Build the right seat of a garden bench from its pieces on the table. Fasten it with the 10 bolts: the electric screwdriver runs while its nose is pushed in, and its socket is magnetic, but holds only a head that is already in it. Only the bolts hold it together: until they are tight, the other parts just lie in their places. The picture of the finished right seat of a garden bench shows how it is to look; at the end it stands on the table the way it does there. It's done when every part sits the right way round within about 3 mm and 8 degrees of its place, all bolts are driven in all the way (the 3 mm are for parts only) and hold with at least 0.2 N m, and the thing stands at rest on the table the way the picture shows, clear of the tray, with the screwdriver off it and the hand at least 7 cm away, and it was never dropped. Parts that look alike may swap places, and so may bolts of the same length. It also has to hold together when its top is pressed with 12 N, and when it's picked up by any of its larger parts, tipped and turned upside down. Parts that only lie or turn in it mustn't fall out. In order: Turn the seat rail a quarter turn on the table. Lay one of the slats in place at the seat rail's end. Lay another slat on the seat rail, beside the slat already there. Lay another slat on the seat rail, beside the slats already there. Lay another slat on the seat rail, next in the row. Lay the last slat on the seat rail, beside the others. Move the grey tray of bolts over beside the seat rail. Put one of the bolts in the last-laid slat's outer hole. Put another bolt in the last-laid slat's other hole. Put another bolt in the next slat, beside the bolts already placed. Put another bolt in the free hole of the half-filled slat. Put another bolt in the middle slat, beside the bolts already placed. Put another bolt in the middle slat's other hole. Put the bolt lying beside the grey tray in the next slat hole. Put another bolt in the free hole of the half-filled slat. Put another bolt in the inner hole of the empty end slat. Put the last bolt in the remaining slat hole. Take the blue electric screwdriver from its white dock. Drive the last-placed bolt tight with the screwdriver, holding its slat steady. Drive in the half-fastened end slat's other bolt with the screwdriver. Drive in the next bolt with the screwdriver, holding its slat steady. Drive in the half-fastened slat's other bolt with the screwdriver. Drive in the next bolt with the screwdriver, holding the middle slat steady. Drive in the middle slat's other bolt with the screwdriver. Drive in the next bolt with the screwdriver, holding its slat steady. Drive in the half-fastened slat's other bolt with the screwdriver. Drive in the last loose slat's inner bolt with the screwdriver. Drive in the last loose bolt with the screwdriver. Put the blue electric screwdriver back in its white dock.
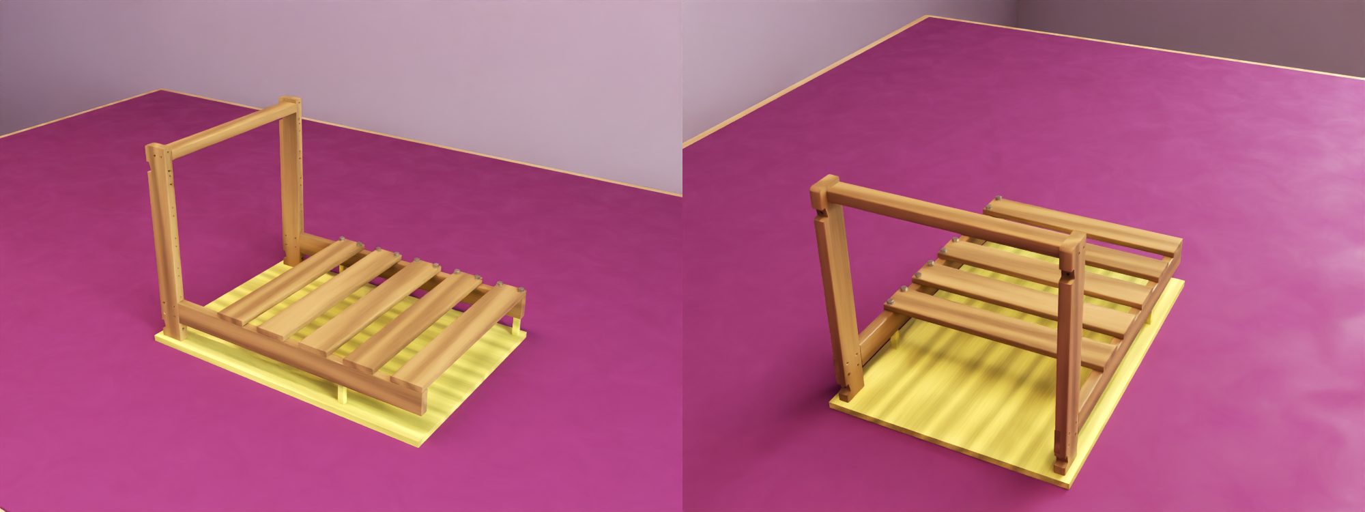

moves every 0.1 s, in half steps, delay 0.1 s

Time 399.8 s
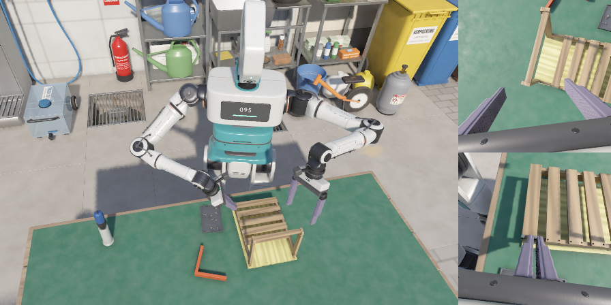C545 R521838493555583509515501401006e419775524 L583785450486595471441516579116e651731513

hold
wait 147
R502500501500500500514
R502500501500500500505
hold
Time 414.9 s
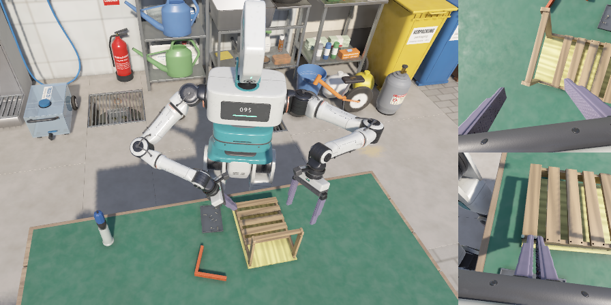C545 R521838493555583509515501401006e419775524 L583785450486595471441516579116e651731513

hold
hold
R498502499
hold
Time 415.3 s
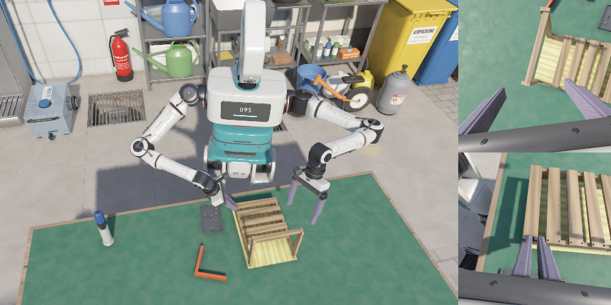C545 R521838494555583509515501401011e420775524 L583785450486595471441516579116e651731513

hold
hold
hold
R500498500
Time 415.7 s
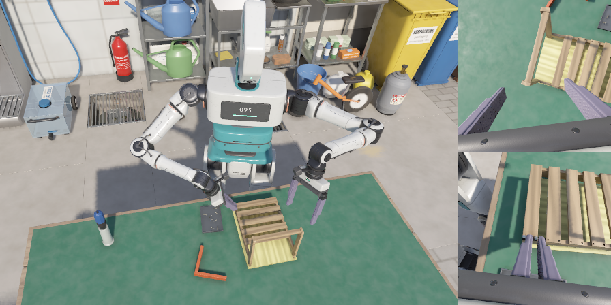C545 R521838494555583509515501401011e419775524 L583785450486595471441516579116e651731513

R500494500
R498488499
R494478500501500503500
R489468500502502507500
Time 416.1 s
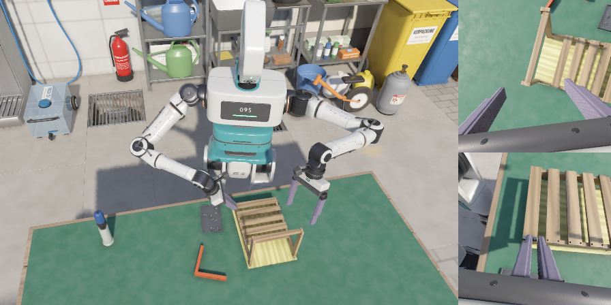C545 R521836494555583509515501401011e419775524 L583785450486595471441516579116e651731513

R481460499502504518500
R471458498502504529500
R460462498503506539500
R449468499502508548500
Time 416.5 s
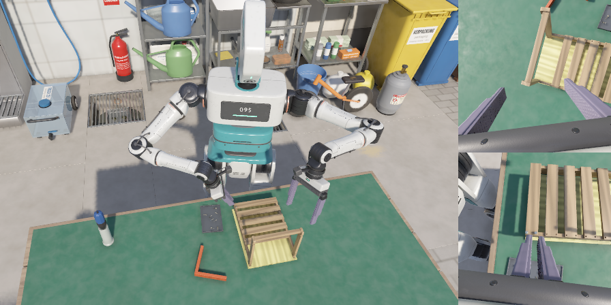C545 R515827493541591509511505401011e420770519 L583785450486595471441516579116e651731513

R444478497502510552500
R442490496502510554500
R439506497500510553500
R439522497498510552500
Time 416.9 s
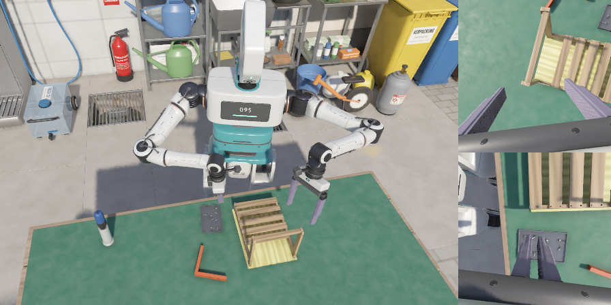C545 R503822493504600508500508400011e428763508 L583785450486595471441516579116e651731513

R443538498495510554500e552480462
R447550500494510551500e556470458
R452558497493508542500e550476467
R462558495495506532500e544486478
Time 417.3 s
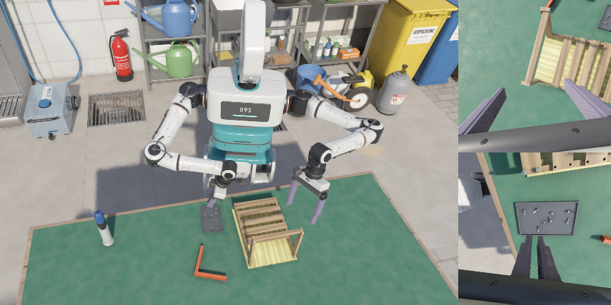C545 R491831493466594506490503401011e439758499 L583785450486595471441516579116e651731513

R476550496497504520500
R491538497498502510500
R498526499
R500514500
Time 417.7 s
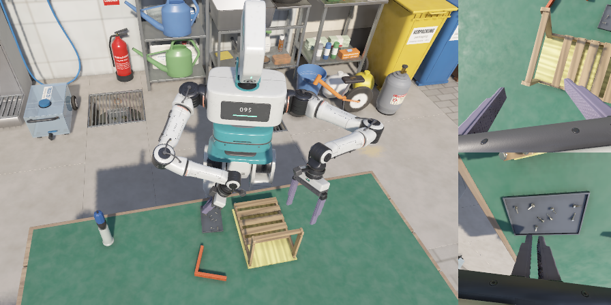C545 R486841492454588505487499401011e447759496 L583785450486595471441516579116e651731513

R500506500
hold
hold
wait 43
R500502500501500503500
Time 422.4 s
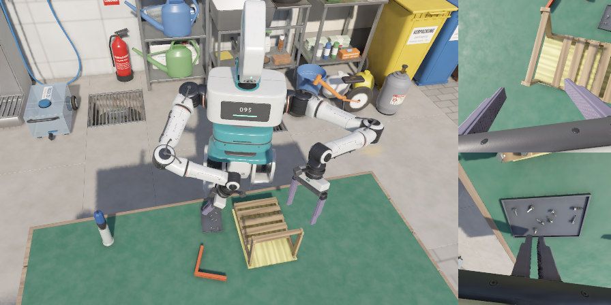C545 R487842492454589505487499401011e447760497 L583785450486595471441516579116e651731513

R502502501501500509500e525494490
R502506501502500518500e551490482
R502508501502498529500e582490479
R500510500504498536500e597498486
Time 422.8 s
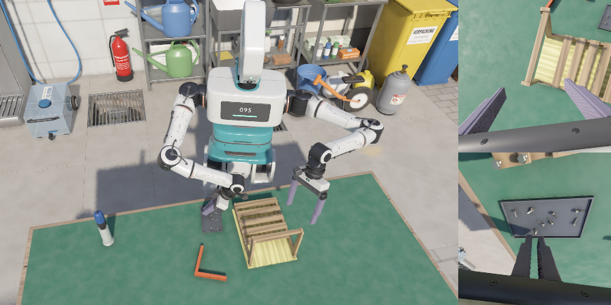C545 R487843492445583506488499401011e453759495 L583785450486595471441516579116e651731513

R501510496503498533500
R501510498502498524500
R500510500500500513500
R501510498499500504500
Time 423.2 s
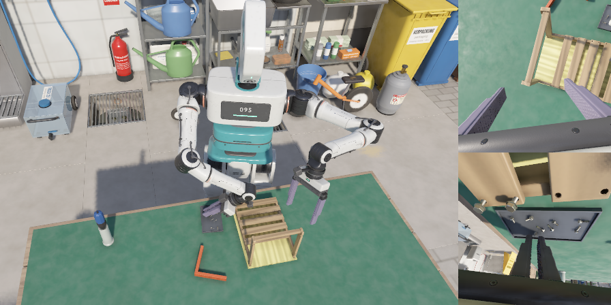C545 R487845492428569507489499401011e471761494 L583785450486595471441516579116e651731513

R498506499
R497504501
hold
R500500500500500500489
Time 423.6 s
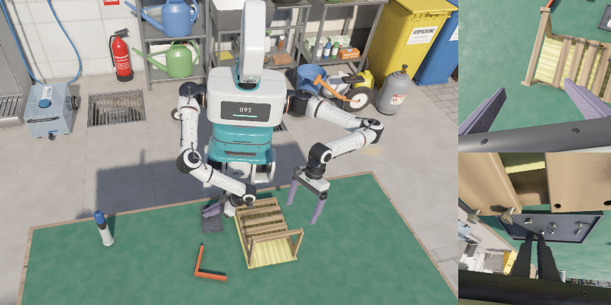C545 R487847491428569507489498401011e472762494 L583785450486595471441516579116e651731513

hold
hold
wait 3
R500498500
R499494502
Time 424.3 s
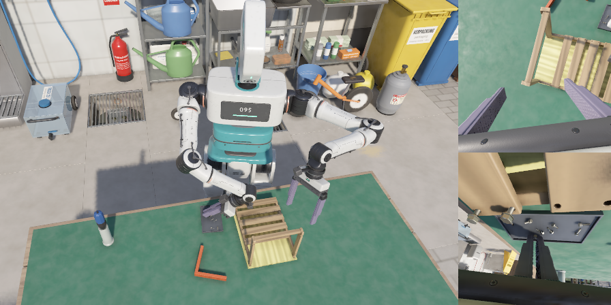C545 R487847491428569507489498401006e472762494 L583785450486595471441516579116e651731513

R499486502
R500478500e500470489
R503472499501500496500e499458485
R511468498502500488500
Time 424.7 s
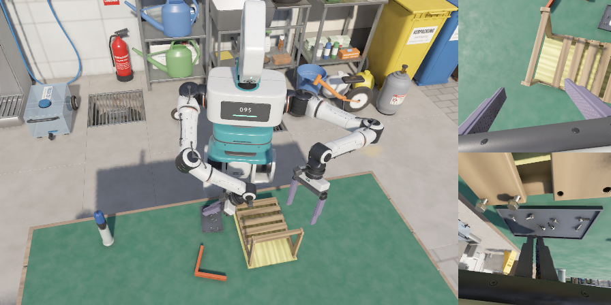C545 R487844492428569506489498401006e472759493 L583785450486595471441516579116e651731513

R518470498503500480500
R527478497505498468500
R536484494506496460500
R541488494504496455500
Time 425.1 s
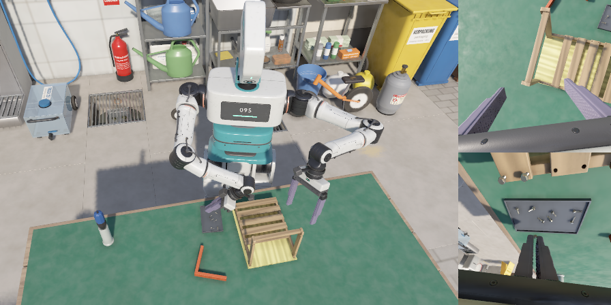C545 R491838491440579507490502400006e465751491 L583785450486595471441516579116e651731513

R544490497505496451500
R548488496504496448500e418498519
R550484497504496448500
R548482496502494448500
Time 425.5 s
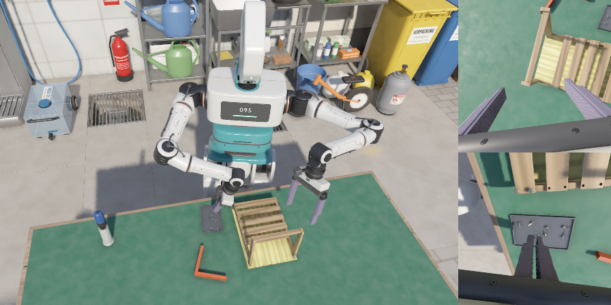C545 R500835490473596508496508400006e449748493 L583785450486595471441516579116e651731513

R548482496499494449500
R548482498499494449500
R546480497499494449500
R546480496499496449500
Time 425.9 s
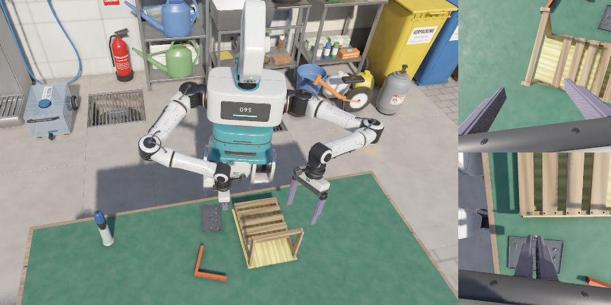C545 R511831489511599509504508400006e433749500 L583785450486595471441516579116e651731513

R544482495498496452500
R536488494496496458500
R527498495497496467500
R518510496498498476500
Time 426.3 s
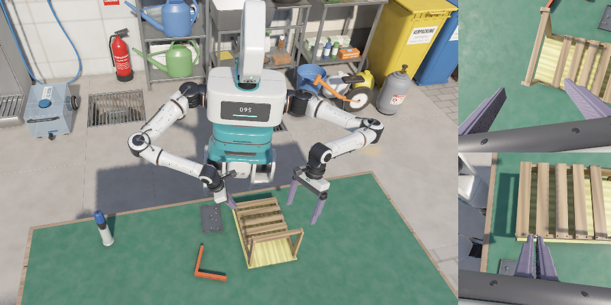C545 R520828488545589508510504401006e422755509 L583785450486595471441516579116e651731513

R511518498498500487500
R504522499
R502522501
R500516500500500500500
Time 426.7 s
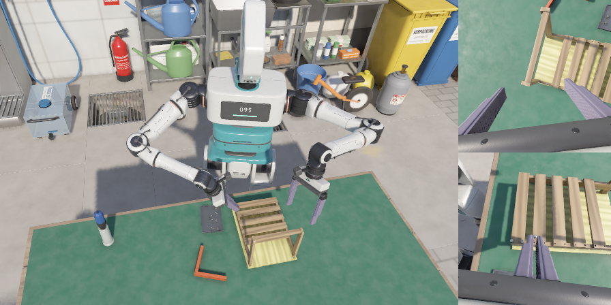C545 R523832487555583508511502401006e420759512 L583785450486595471441516579116e651731513

R500510500
hold
hold
hold
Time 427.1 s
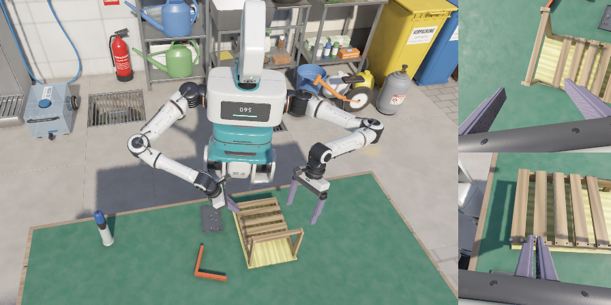C545 R523834487555583508511502401006e420761513 L583785450486595471441516579116e651731513

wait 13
R498502499
R494504498
R494504498498500499500
R494502498
R496502501
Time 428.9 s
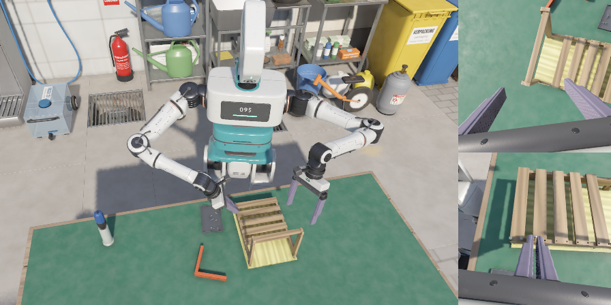C545 R522835487555583507511501401006e420761513 L583785450486595471441516579116e651731513

hold
R500506500
R502508501
R502510501
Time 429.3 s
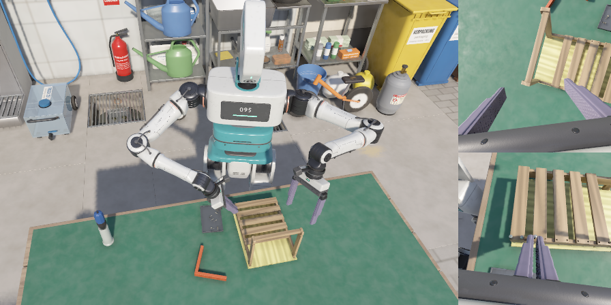C545 R522835487555583507511501401006e419761514 L583785450486595471441516579116e651731513

R501510498
R501508498
R502496501
hold
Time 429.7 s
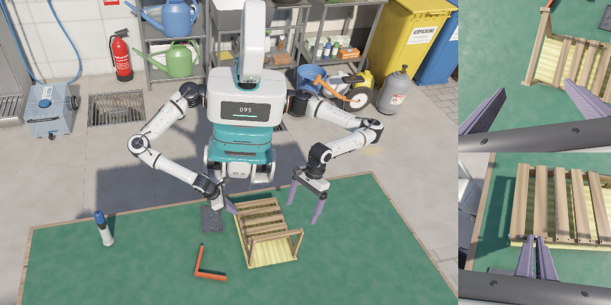C545 R522837487555583507511501401006e420762513 L583785450486595471441516579116e651731513

R500496500
hold
hold
hold
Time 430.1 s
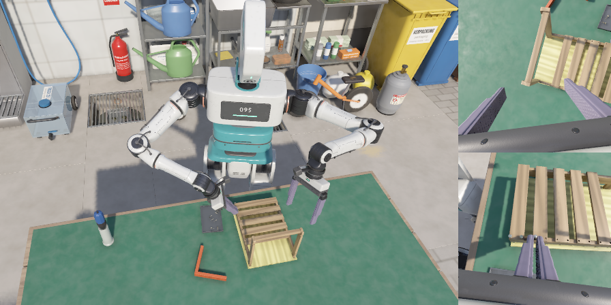C545 R522836487555583507511501401006e420761513 L583785450486595471441516579116e651731513

hold
hold
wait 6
R500498500
hold
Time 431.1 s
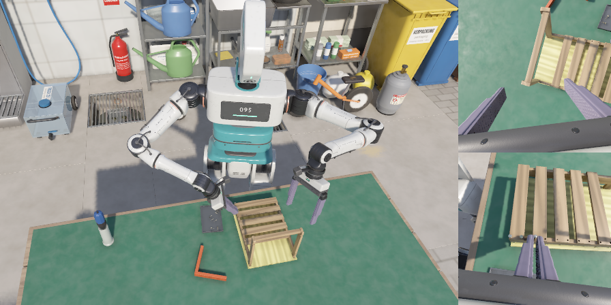C545 R522836487555583507511501401006e420761514 L583785450486595471441516579116e651731513

hold
R501500503
hold
R499502502
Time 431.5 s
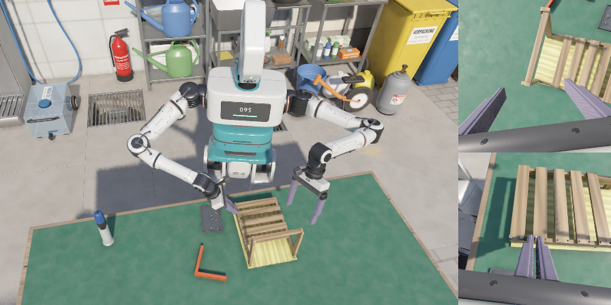C545 R522836487555583507511501401006e420761514 L583785450486595471441516579116e651731513

R498502499
R499502497
R501502498
hold
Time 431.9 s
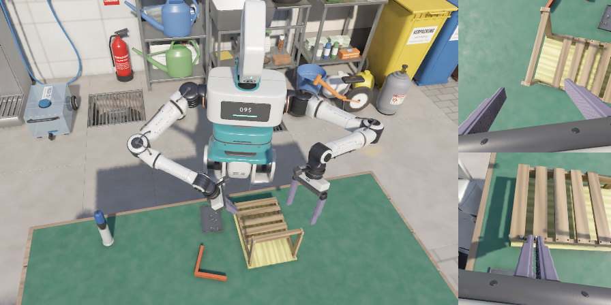C545 R522836487555583507511501401006e420761514 L583785450486595471441516579116e651731513

R502502501
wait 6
Re501536522
hold
R500500500e499482491
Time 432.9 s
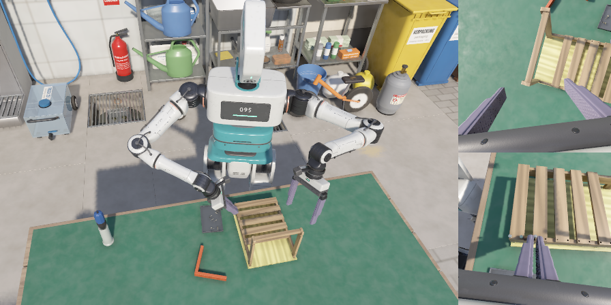C545 R522836487555583507511501401006e420765515 L583785450486595471441516579116e651731513

R500498500
hold
hold
hold
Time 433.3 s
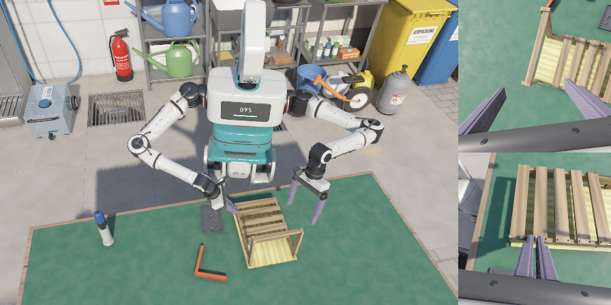C545 R522836487555583507511501401006e420762514 L583785450486595471441516579116e651731513

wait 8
R498498499
R500498500501500498500
hold
R502502501
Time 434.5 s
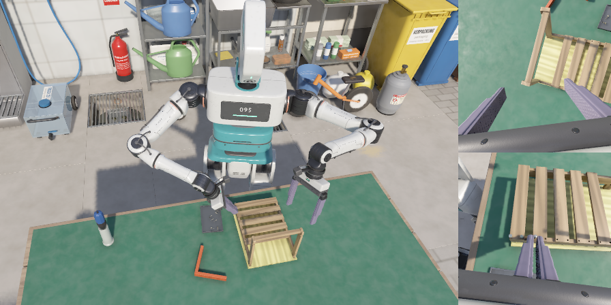C545 R522836487556583507511501401006e420762514 L583785450486595471441516579116e651731513

hold
hold
R499502502
R497502501
hold
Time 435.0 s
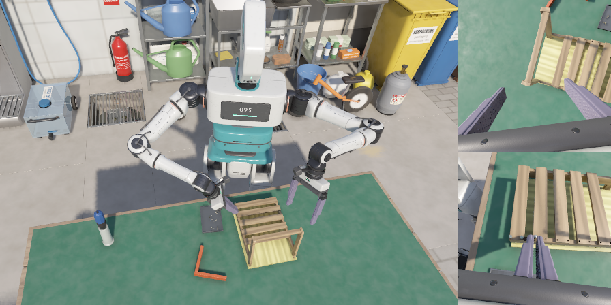C545 R522836487556582507511501401006e420763514 L583785450486595471441516579116e651731513

R498502499
R499502497
R499502497
R501502498
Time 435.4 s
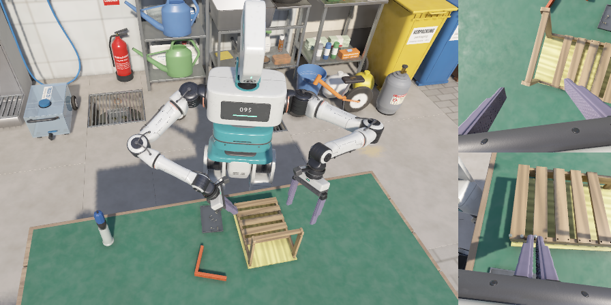C545 R522837487556582507511501401006e419763515 L583785450486595471441516579116e651731513

R503502499
hold
R500500500
R499500502
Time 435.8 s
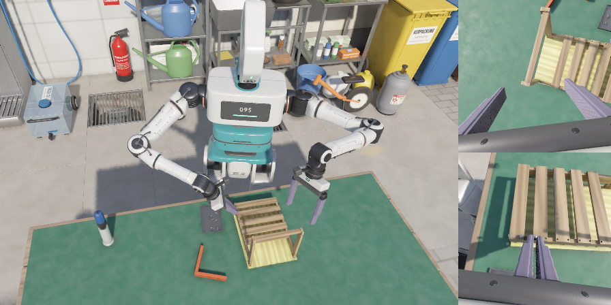C545 R522837487556582507511501401006e420763514 L583785450486595471441516579116e651731513

hold
hold
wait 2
Re502542524
R500502500
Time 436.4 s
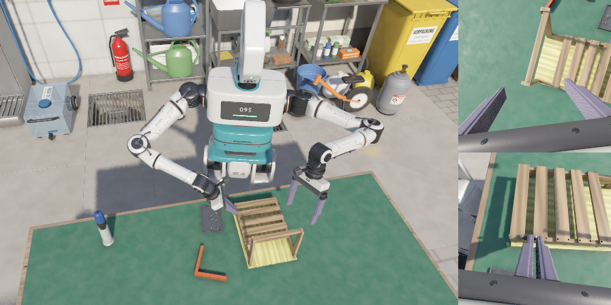C545 R522837487556582507511501401006e420763515 L583785450486595471441516579116e651731513

R502504501500502500500
R502504501
R502504501
R501504503
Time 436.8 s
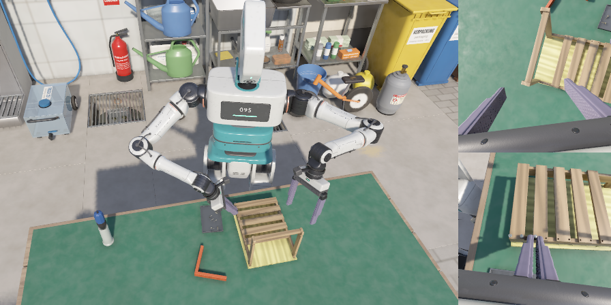C545 R522838487556583507510501401006e420768518 L583785450486595471441516579116e651731513

hold
hold
R502500501
R502498501500500500500
hold
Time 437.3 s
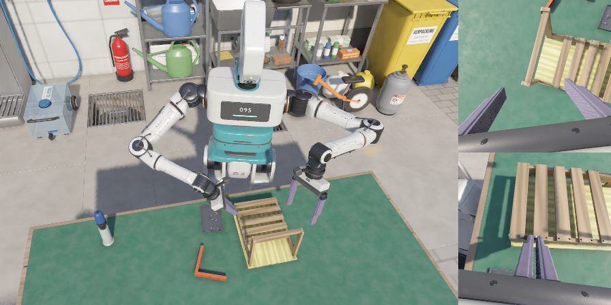C545 R522838487556583507510501401006e420769518 L583785450486595471441516579116e651731513

hold
hold
hold
hold
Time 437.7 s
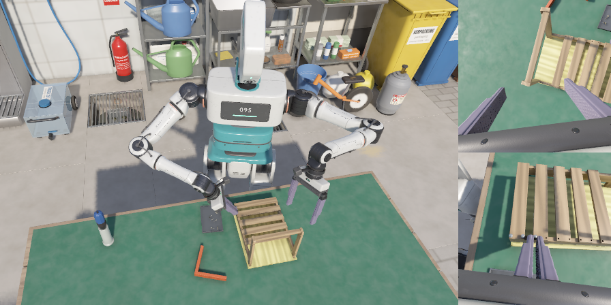C545 R522838487556583506510501401006e420769518 L583785450486595471441516579116e651731513

hold
hold
hold
hold
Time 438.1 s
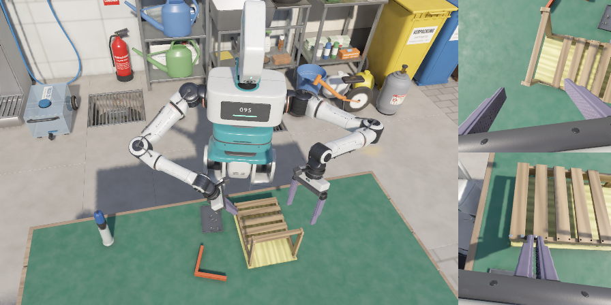C545 R522838487556583506510501401006e420768518 L583785450486595471441516579116e651731513

hold
hold
hold
hold
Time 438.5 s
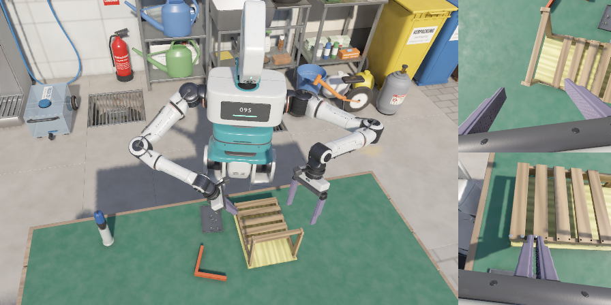C545 R522838487556583506510501401006e420768518 L583785450486595471441516579116e651731513

hold
hold
hold
hold
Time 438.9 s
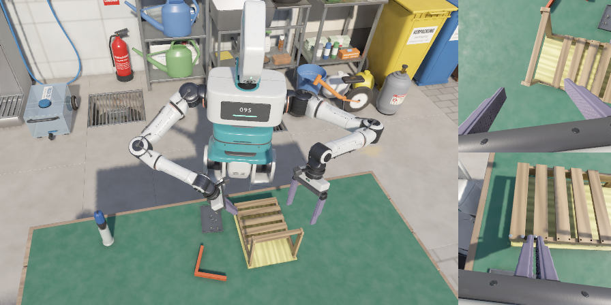C545 R522838487556583506510501401006e420768518 L583785450486595471441516579116e651731513

hold
hold
hold
hold
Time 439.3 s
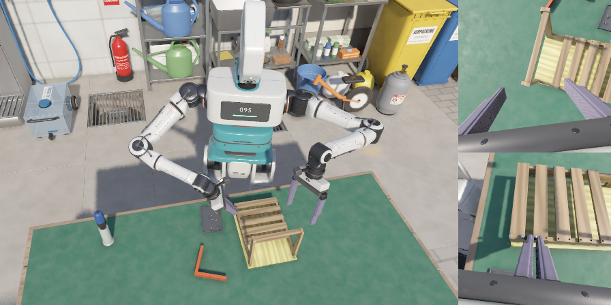C545 R522838487556583506510501401006e420768518 L583785450486595471441516579116e651731513

hold
hold
hold
hold
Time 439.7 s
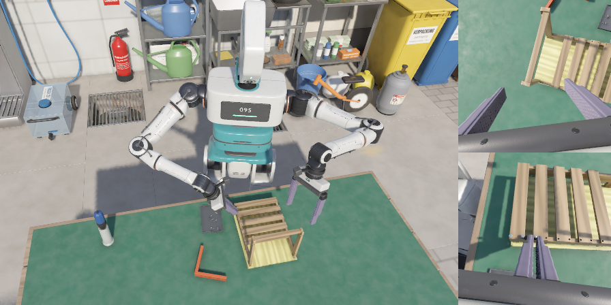C545 R522838487556583506510501401006e420768518 L583785450486595471441516579116e651731513

hold
hold
hold
hold
